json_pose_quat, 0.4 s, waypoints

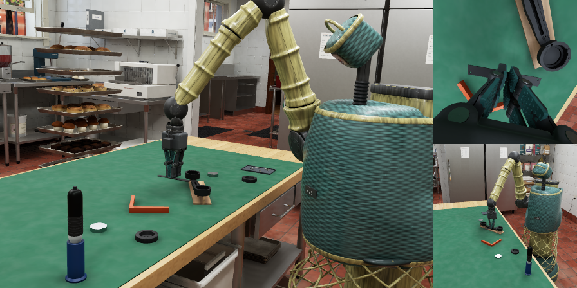R 549 -354 109, 0 0 -100, -61 80 0, 7. Base. Camera 975 1100 523, -37 -91 -20, -93 36 5
{"arm": {"position": [0.549, -0.354, 0.109], "rotation": [0.003, -0.320, 0.947, 0.002], "gripper": 0.007}, "base": [0.000, 0.000, 0.000]}

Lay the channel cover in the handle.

{"arm": {"position": [0.494, -0.387, 0.104], "rotation": [-0.001, -0.104, 0.995, -0.001], "gripper": 0.000}}
